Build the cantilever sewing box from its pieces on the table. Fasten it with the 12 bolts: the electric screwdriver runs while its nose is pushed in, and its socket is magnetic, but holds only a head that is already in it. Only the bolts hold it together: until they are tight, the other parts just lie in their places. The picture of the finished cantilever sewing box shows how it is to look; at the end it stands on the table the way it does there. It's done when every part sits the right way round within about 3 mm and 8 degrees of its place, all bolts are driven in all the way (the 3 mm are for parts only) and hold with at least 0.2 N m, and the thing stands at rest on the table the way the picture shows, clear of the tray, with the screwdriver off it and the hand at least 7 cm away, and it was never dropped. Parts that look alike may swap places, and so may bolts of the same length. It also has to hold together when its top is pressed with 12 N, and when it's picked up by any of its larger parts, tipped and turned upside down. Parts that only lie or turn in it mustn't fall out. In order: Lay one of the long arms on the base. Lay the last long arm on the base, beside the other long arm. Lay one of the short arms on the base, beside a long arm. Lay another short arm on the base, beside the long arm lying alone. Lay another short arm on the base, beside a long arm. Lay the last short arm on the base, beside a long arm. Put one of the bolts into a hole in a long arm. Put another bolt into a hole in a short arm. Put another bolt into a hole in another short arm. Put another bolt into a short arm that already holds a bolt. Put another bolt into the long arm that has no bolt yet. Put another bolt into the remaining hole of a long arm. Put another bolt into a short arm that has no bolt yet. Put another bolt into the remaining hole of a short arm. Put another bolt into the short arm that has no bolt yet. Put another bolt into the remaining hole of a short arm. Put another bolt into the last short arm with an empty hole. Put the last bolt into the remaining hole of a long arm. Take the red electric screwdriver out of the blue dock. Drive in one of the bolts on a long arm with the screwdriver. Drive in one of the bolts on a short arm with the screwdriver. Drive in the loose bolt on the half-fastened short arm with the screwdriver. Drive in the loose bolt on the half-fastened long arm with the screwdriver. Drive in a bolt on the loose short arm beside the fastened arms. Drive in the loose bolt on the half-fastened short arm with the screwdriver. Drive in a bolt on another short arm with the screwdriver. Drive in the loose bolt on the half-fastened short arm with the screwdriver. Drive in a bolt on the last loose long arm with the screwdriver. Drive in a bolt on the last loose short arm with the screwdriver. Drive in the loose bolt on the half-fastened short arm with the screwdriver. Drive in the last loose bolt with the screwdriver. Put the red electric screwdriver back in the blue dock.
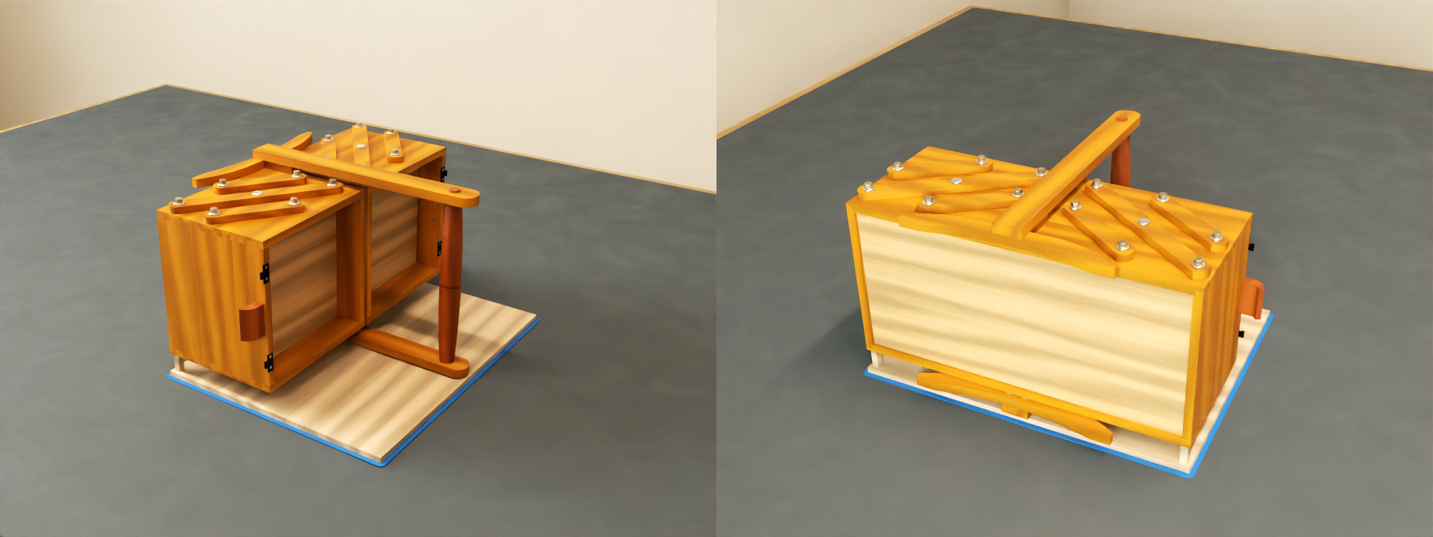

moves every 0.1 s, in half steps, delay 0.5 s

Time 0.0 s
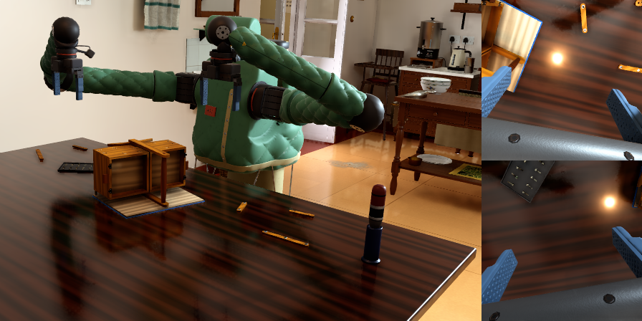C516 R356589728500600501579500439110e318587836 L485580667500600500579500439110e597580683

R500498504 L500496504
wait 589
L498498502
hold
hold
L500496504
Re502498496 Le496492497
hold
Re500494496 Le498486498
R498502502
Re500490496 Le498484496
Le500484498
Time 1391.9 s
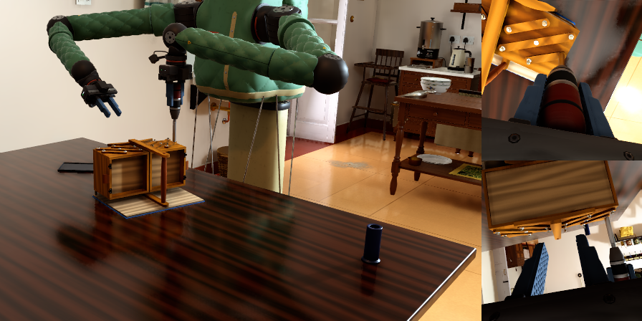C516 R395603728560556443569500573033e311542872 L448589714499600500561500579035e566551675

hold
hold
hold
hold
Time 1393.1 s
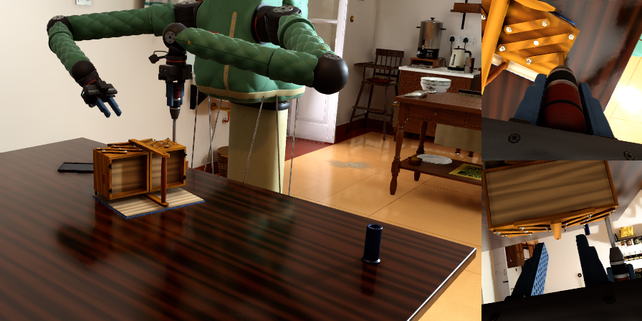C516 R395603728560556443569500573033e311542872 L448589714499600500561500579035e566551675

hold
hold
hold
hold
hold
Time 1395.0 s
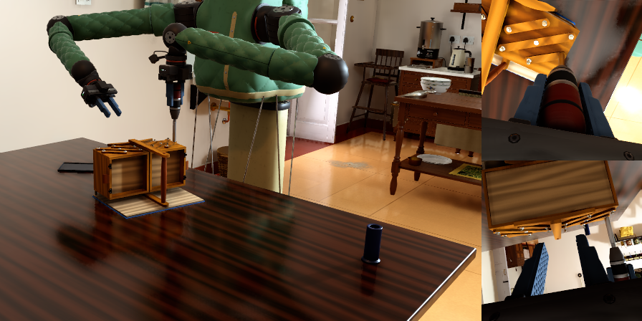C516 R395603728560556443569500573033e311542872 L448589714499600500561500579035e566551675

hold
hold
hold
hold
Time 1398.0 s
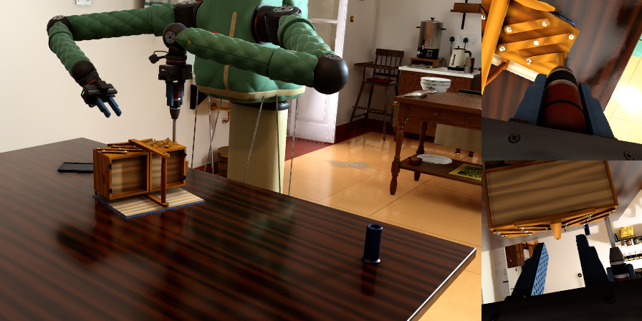C516 R395603728560556443569500573033e311542872 L448589714499600500561500579035e566551675

hold
hold
hold
hold
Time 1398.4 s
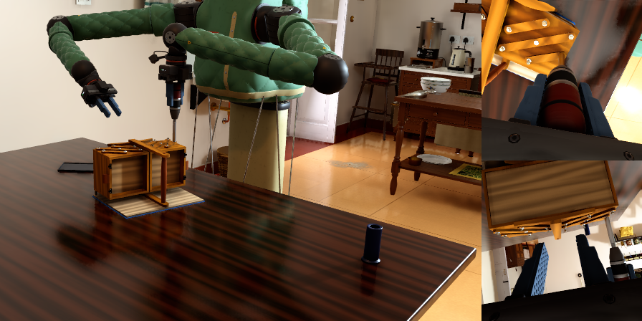C516 R395603728560556443569500573033e311542872 L448589714499600500561500579035e566551675

hold
hold
hold
hold
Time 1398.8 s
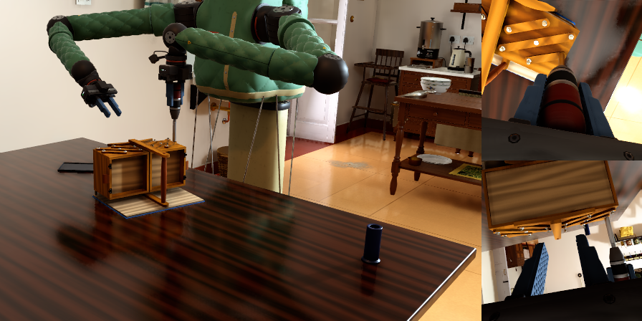C516 R395603728560556443569500573033e311542872 L448589714499600500561500579035e566551675

hold
hold
hold
hold
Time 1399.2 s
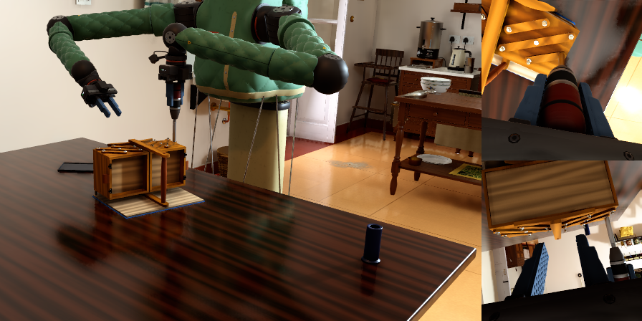C516 R395603728560556443569500573033e311542872 L448589714499600500561500579035e566551675

hold
hold
hold
hold
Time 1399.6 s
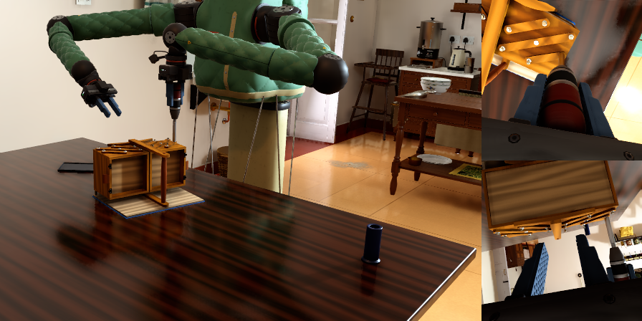C516 R395603728560556443569500573033e311542872 L448589714499600500561500579035e566551675

hold
hold
hold
hold
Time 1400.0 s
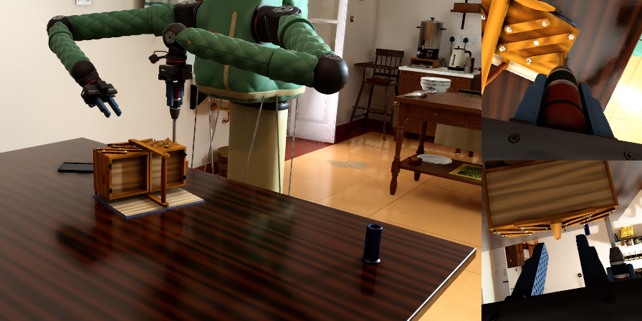C516 R395603728560556443569500573033e311542872 L448589714499600500561500579035e566551675

hold
hold
hold
hold
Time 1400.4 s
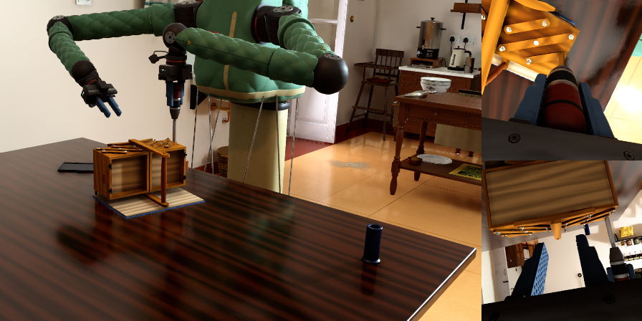C516 R395603728560556443569500573033e311542872 L448589714499600500561500579035e566551675

hold
L504498502
L504484502
L501470492
L498464470
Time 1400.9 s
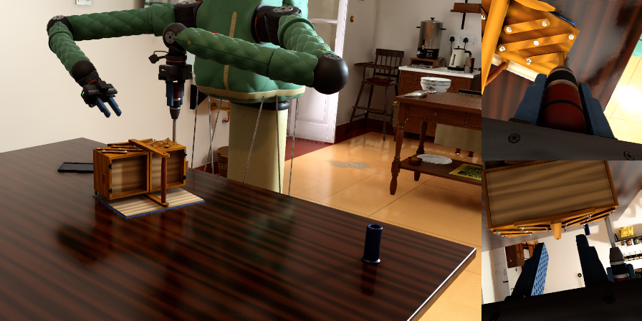C516 R395603728560556443569500573033e311542872 L448589714499600500561500579035e566551675

L494464450
L493478444
L494488446
L495496458
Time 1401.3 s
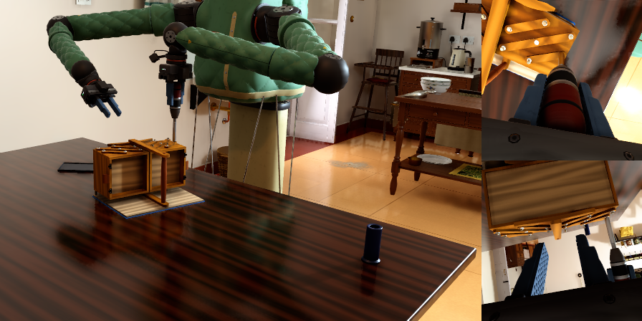C516 R395603728560556443569500573033e311542872 L448588714499600500561500579035e566551675

L499496472
L500496486
hold
hold
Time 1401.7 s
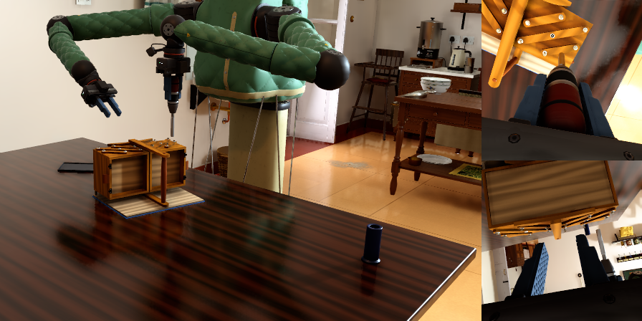C516 R395603728560556443569500573033e311542872 L446582705500600501561500579035e567548675

hold
hold
hold
hold
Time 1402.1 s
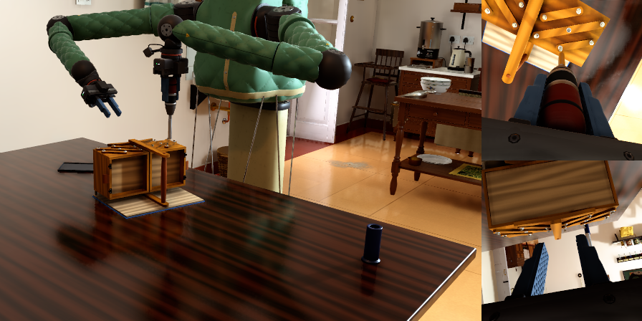C516 R395603728560556443569500573033e311542872 L446582698500600501561500579035e568547675

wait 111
L500496504
L495502505e486500498
L491510505
L492510503
L496508502
L500502502
L502500504
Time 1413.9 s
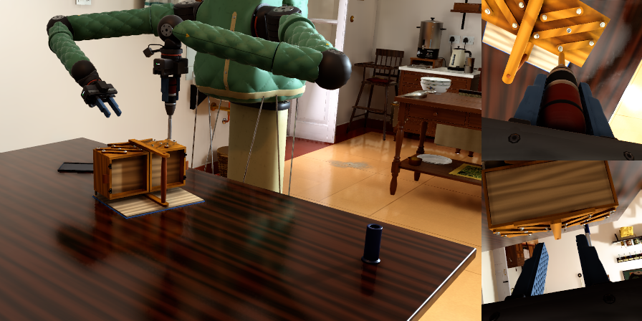C516 R395603728560556443569500573033e311542872 L445583699500600500561500579035e568547675

L502500502
L500500502
hold
L498500502
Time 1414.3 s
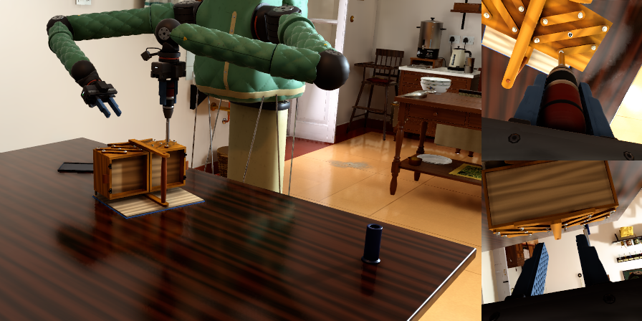C516 R395603728560556443569500573033e311542872 L444585699500600500561500579035e566548675

hold
hold
L502502502
hold
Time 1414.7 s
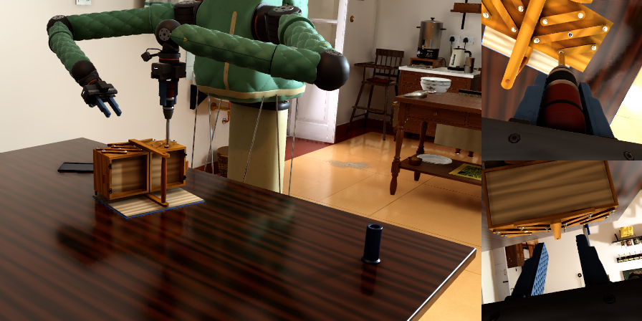C516 R395603728560556443569500573033e311542872 L444586699500600500561500579035e566548675

L502502504
hold
L502502502
hold
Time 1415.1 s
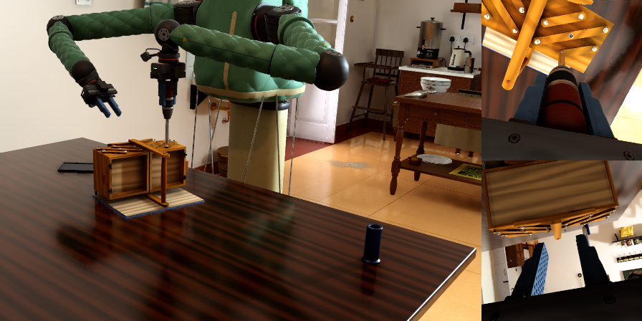C516 R395603728560556443569500573033e311542872 L443586699499600500561500579035e566548675

hold
L500500502
hold
hold
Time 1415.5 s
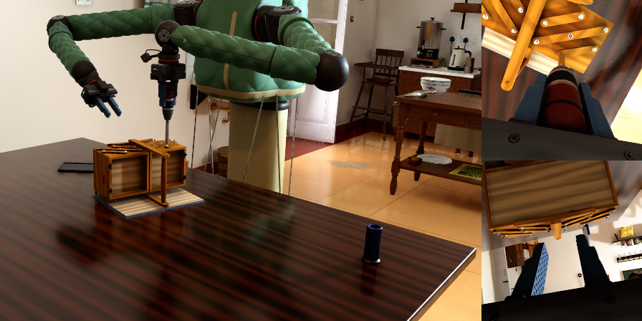C516 R395603728560556443569500573033e311542872 L443587699499600500561500579035e566549675

L502500502
hold
hold
hold
hold
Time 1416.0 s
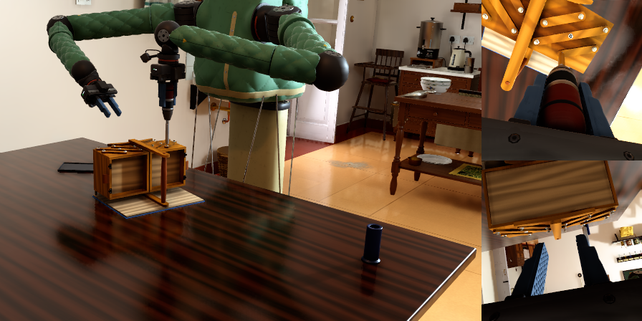C516 R395603728560556443569500573033e311542872 L443587699500600501561500579035e566549675

L502502502
hold
L502504502
hold
L500502502
L500502502
L500504502
hold
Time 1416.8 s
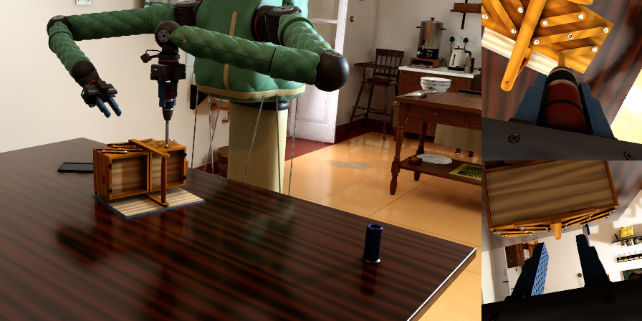C516 R395603728560556443569500573033e311542872 L443587699499600500561500579035e566549675

L502504500
hold
L504502500
hold
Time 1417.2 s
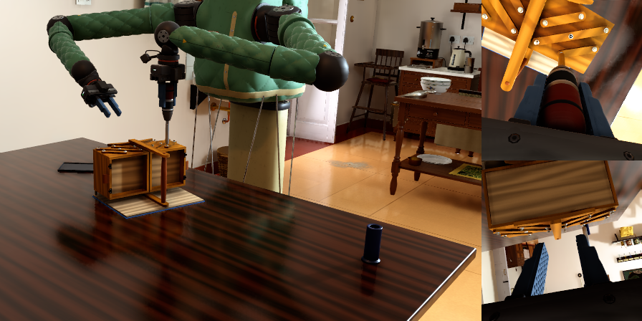C516 R395603728560556443569500573033e311542872 L443587699500600500561500579035e566549675

L504502502
L504502503
L502502504
hold
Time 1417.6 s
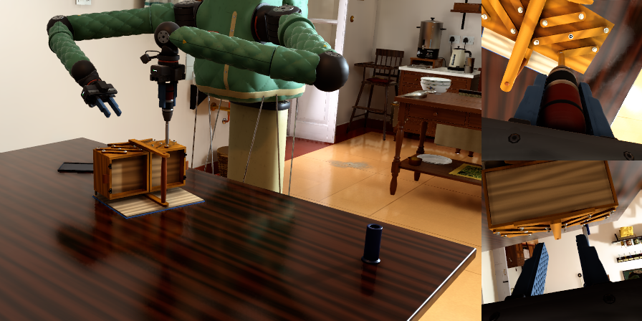C516 R395603728560556443569500573033e311542872 L443587699500600501561499579035e566549675

L500504502
hold
L502502500
hold
